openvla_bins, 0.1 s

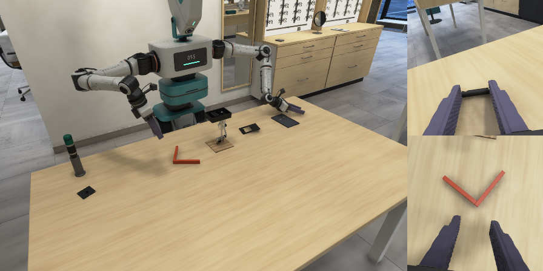R -204 -11 1155, 32 71 63, 49 45 -75, 47. L 630 -163 1685, 92 25 29, 13 52 -84, 43. Base. Camera 784, -3 -85 -53

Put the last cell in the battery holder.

128 128 128 128 128 128 93 128 128 128 128 128 128 97 128 128 128
